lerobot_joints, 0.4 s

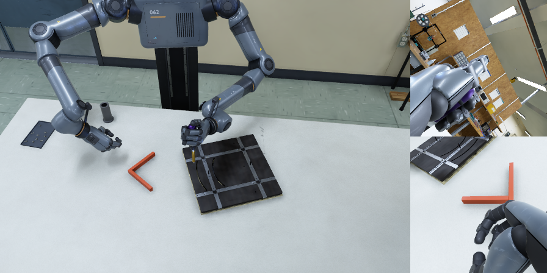R joints 38 77 -58 99 122 -62 -5, 437 -256 72, -67 34 -66, 70 59 -40, 3, tips 17 33 107, 25 60 109, 6 43 75, -13 41 66. L joints 21 35 -44 102 50 20 78, 600 -1 269, 12 -96 26, -96 -17 -21, 0, tips 70 -94 79, 25 -47 84, 6 -37 73, -13 -38 72. Torso joints 655. Base. Camera 1411 43 1087, -69 5 -73, 7 100 0
{"right_j1.pos": 37.9, "right_j2.pos": 76.9, "right_j3.pos": -58.3, "right_j4.pos": 98.8, "right_j5.pos": 121.6, "right_j6.pos": -61.7, "right_j7.pos": -5.2, "right_grip.pos": 3, "right_thumb_x.pos": 16.9, "right_thumb_y.pos": 32.6, "right_thumb_z.pos": 107.3, "right_index_x.pos": 25.1, "right_index_y.pos": 59.8, "right_index_z.pos": 109.1, "right_middle_x.pos": 5.6, "right_middle_y.pos": 43.4, "right_middle_z.pos": 74.7, "right_ring_x.pos": -13.2, "right_ring_y.pos": 40.7, "right_ring_z.pos": 66.1, "left_j1.pos": 20.5, "left_j2.pos": 35.3, "left_j3.pos": -44.5, "left_j4.pos": 101.5, "left_j5.pos": 50.2, "left_j6.pos": 19.9, "left_j7.pos": 77.8, "left_grip.pos": 0, "left_thumb_x.pos": 69.6, "left_thumb_y.pos": -93.7, "left_thumb_z.pos": 79.1, "left_index_x.pos": 24.6, "left_index_y.pos": -46.8, "left_index_z.pos": 83.9, "left_middle_x.pos": 5.6, "left_middle_y.pos": -36.5, "left_middle_z.pos": 73.2, "left_ring_x.pos": -12.8, "left_ring_y.pos": -38.0, "left_ring_z.pos": 72.5, "t1.pos": 655.5, "forward.pos": 0.0, "left.pos": 0.0, "turn_left.pos": 0.0}

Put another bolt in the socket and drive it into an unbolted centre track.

{"right_j1.pos": 38.5, "right_j2.pos": 76.9, "right_j3.pos": -57.2, "right_j4.pos": 98.1, "right_j5.pos": 116.2, "right_j6.pos": -70.1, "right_j7.pos": -28.9, "right_grip.pos": 3, "right_thumb_x.pos": 16.8, "right_thumb_y.pos": 32.6, "right_thumb_z.pos": 107.3, "right_index_x.pos": 25.4, "right_index_y.pos": 59.3, "right_index_z.pos": 109.1, "right_middle_x.pos": 5.6, "right_middle_y.pos": 43.4, "right_middle_z.pos": 74.8, "right_ring_x.pos": -13.4, "right_ring_y.pos": 40.6, "right_ring_z.pos": 65.6, "left_j1.pos": 22.9, "left_j2.pos": 36.4, "left_j3.pos": -44.7, "left_j4.pos": 96.2, "left_j5.pos": 50.7, "left_j6.pos": 23.1, "left_j7.pos": 80.0, "left_grip.pos": 0, "left_thumb_x.pos": 67.2, "left_thumb_y.pos": -95.3, "left_thumb_z.pos": 79.3, "left_index_x.pos": 24.7, "left_index_y.pos": -46.0, "left_index_z.pos": 81.5, "left_middle_x.pos": 5.6, "left_middle_y.pos": -38.2, "left_middle_z.pos": 69.8, "left_ring_x.pos": -12.9, "left_ring_y.pos": -39.1, "left_ring_z.pos": 69.1, "t1.pos": 656.1, "forward.pos": 0.0, "left.pos": 0.0, "turn_left.pos": 0.0}
